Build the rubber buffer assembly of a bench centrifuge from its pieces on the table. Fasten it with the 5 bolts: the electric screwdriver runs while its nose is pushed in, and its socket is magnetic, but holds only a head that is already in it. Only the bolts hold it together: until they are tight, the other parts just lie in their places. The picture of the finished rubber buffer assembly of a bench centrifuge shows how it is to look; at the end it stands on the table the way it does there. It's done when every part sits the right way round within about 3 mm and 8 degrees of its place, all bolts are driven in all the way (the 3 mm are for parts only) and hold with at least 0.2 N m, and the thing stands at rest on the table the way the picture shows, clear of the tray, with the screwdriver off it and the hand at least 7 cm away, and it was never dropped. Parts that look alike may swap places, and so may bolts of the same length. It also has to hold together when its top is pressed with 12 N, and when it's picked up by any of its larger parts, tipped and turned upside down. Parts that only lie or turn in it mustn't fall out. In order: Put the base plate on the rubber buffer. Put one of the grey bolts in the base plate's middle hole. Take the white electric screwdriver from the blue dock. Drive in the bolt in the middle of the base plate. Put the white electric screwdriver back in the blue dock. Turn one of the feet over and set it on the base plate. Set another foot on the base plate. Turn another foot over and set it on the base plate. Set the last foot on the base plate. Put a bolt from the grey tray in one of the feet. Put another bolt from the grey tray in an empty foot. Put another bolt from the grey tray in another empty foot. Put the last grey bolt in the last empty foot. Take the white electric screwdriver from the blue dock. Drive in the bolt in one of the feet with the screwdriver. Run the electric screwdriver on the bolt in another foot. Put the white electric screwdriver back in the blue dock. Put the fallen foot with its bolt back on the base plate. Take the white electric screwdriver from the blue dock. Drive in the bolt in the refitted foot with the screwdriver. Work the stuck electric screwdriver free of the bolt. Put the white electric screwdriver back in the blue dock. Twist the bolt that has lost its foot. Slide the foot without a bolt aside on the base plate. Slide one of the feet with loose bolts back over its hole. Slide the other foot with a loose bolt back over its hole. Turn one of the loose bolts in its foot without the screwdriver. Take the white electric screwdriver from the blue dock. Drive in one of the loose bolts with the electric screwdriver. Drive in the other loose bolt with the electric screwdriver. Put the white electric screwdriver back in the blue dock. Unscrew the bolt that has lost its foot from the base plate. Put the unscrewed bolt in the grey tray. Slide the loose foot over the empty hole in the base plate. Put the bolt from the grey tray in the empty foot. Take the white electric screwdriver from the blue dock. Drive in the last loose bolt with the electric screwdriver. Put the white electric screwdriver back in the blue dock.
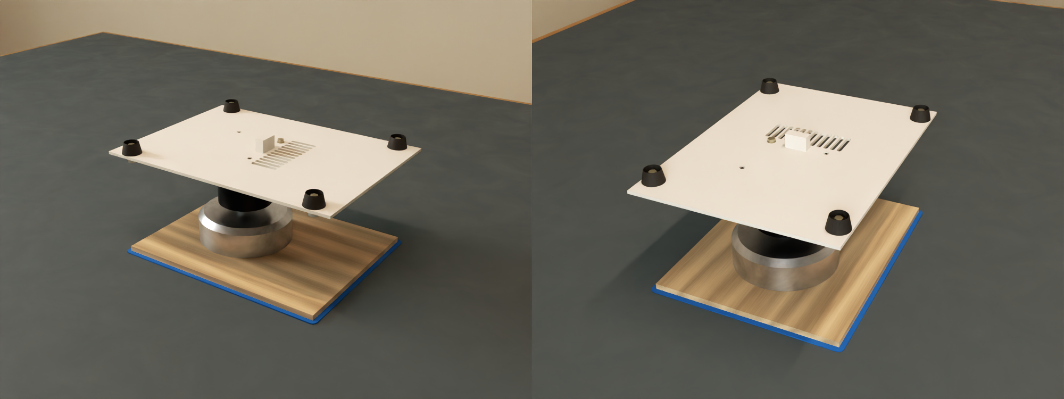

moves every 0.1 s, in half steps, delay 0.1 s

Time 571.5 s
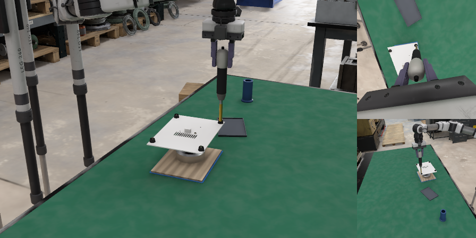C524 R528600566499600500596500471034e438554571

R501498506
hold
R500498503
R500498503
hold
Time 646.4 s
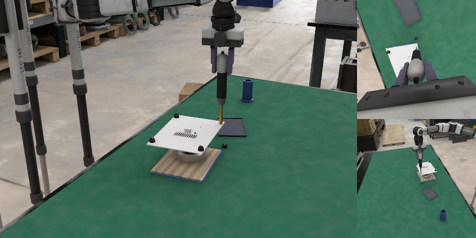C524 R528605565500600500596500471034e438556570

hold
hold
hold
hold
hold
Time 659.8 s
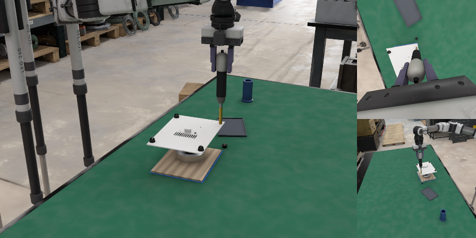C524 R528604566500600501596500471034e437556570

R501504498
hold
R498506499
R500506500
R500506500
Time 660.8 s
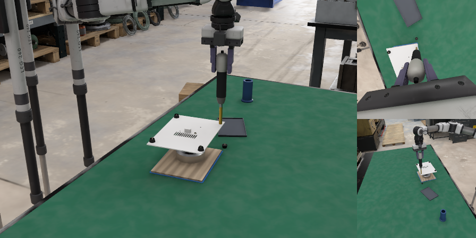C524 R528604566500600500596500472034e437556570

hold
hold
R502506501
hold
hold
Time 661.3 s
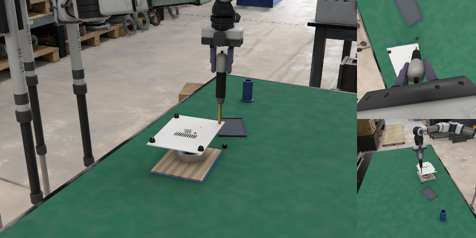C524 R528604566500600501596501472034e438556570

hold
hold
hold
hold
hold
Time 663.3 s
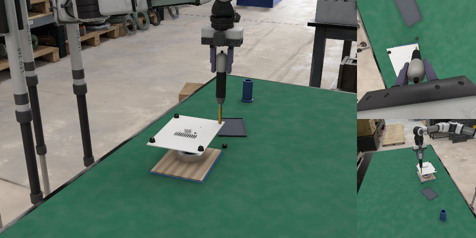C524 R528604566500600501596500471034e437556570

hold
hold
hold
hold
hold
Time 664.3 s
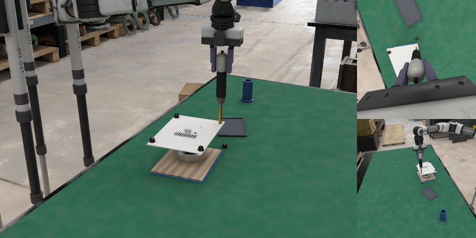C524 R528604566500600501596500471034e438556570

hold
R500504500
R500508500
R500512500
R500514500
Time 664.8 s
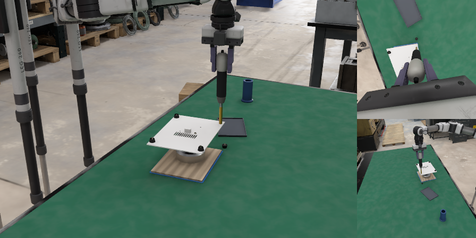C524 R528604566500600501596500471034e437556570

hold
hold
hold
hold
hold
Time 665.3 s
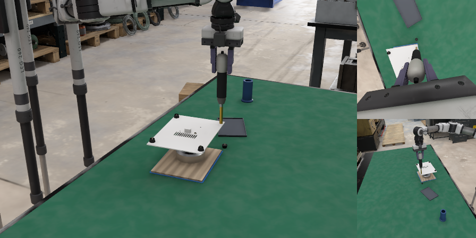C524 R528605566502600499596498472034e437556569

R498508503
hold
hold
hold
hold
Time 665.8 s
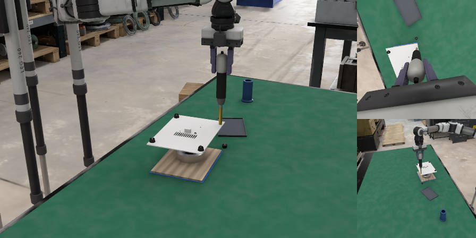C524 R528605566500600500596500472034e438556570

hold
hold
hold
hold
hold
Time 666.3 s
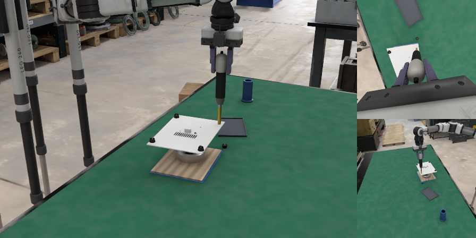C524 R527605566499600501596501472034e438556570

hold
hold
hold
hold
hold
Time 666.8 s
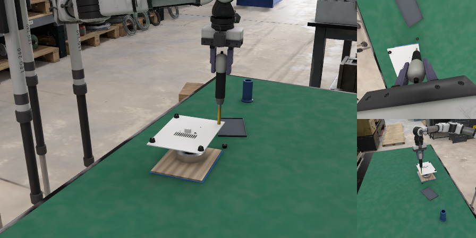C524 R528605566500600500596500472034e437556570

hold
R502508501
R504502501
R504500498
R503498500
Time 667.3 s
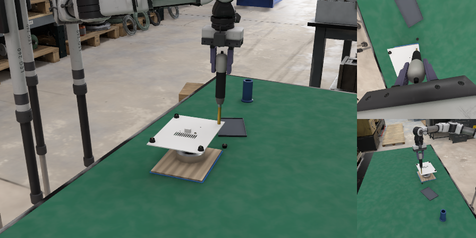C524 R528604566499600501596501472034e438556570

R501498498
hold
R501502498
R500506500
R501510498
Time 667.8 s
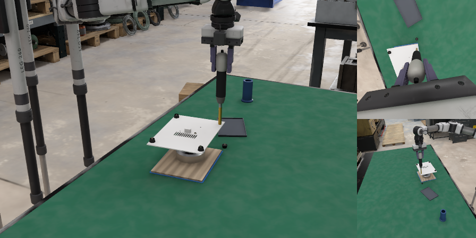C524 R528604566500600501596500471034e437556570

R501512498
R503512500
hold
hold
hold
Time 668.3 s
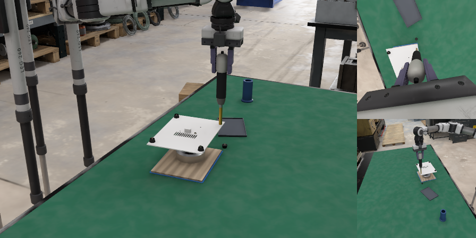C524 R528605566500600501596500472034e438556570

R501508498
hold
hold
hold
hold
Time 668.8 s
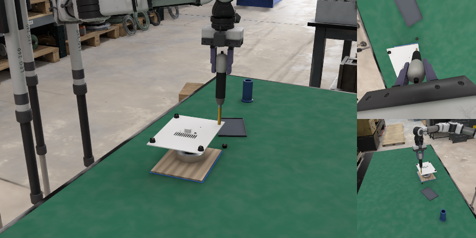C524 R528605566500600501596500472034e438556570

hold
hold
hold
hold
hold
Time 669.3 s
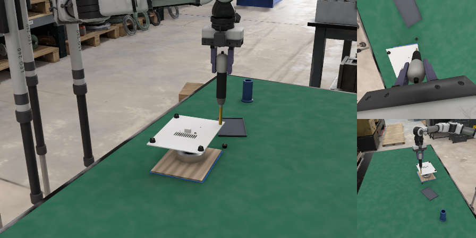C524 R528605566501600500596500472034e437556570

hold
hold
hold
hold
hold
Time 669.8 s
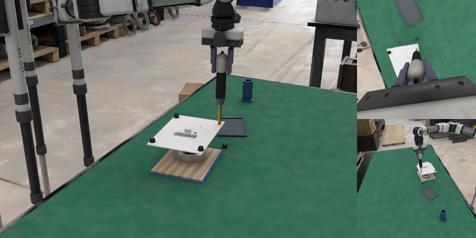C524 R528605566500600501596500472034e438556570

hold
hold
hold
R504506498
R502502497
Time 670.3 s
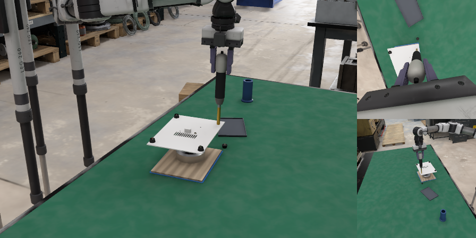C524 R528605566500600501596500471034e438556570

R502500497
R501498498
hold
hold
R501506498
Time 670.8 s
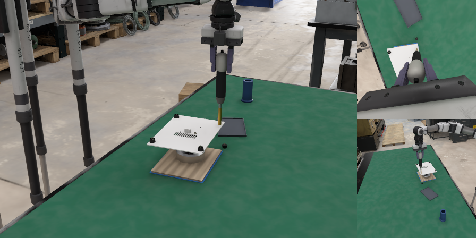C524 R528604566500600501596500472034e437556570

R501510498
R501512498
R501512498
hold
R500510500
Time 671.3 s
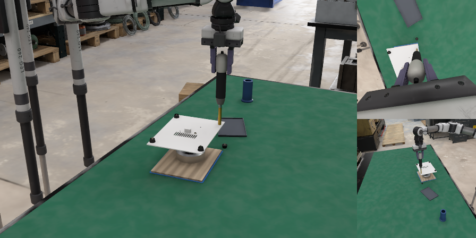C524 R527605566500600501596501472034e438556570

hold
hold
hold
hold
R505510496
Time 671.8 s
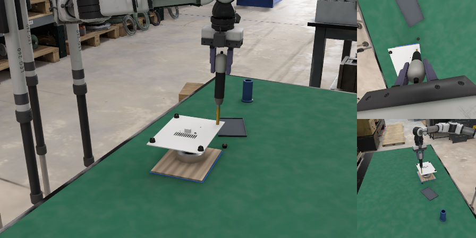C524 R527605566499600502596502472034e438556570

R502508497
R504508498
hold
hold
hold
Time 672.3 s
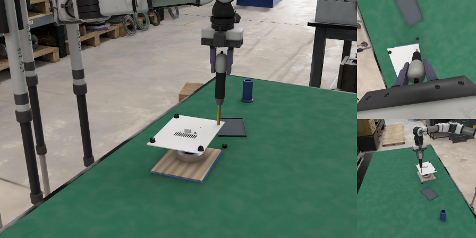C524 R528605566500600501596500472034e437556570

hold
hold
hold
hold
hold
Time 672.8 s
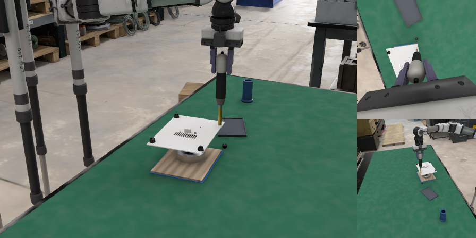C524 R527605566500600501596501472034e438556570

hold
R504510498
hold
hold
R501506498
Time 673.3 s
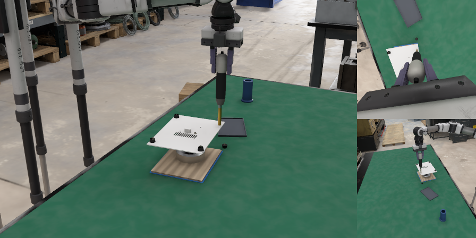C524 R527605566500600501596500472034e438556570

R504504498
R504500498
R501498498
R501498498
hold
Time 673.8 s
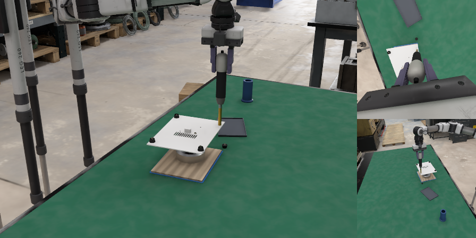C524 R528604566501600501596500471034e437556570

hold
R500506500
R502510501
R502512501
R503512500
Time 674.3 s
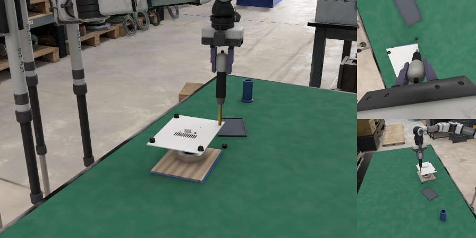C524 R528605566500600501596500471034e438556570

R501510498
hold
hold
R504510498
R501508498
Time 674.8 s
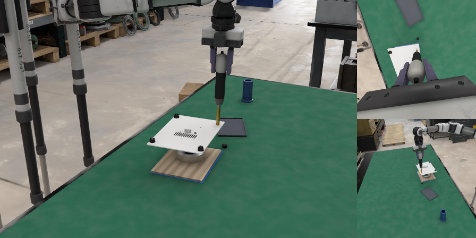C524 R528605566501600501596500472034e438556570

hold
R501508498
hold
hold
hold
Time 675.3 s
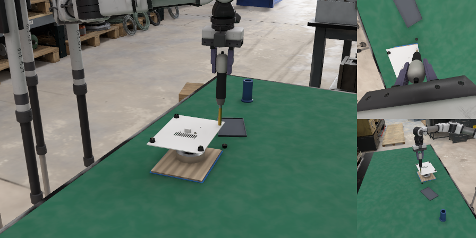C524 R528605566501600501596500471034e438556570

hold
hold
hold
R505510496
R500508497
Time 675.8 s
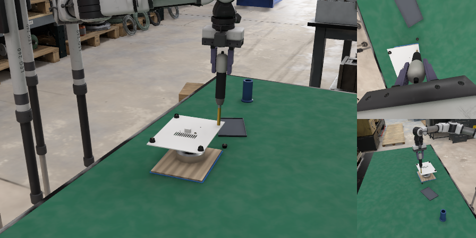C524 R528605566500600501596500472034e438556570

hold
hold
hold
hold
R504508498
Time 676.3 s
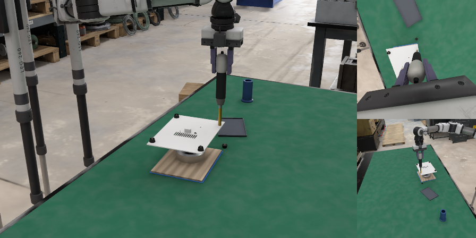C524 R528605566501600501596500472034e437556570

R501506498
R504502498
R505490496
R501476496
R499458494
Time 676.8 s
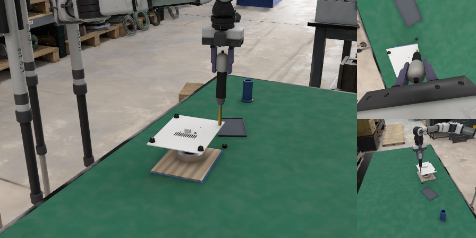C524 R528604566500600501596500471034e438555570

R498440493
R498438493
R499450494
R501468496499500502500
hold
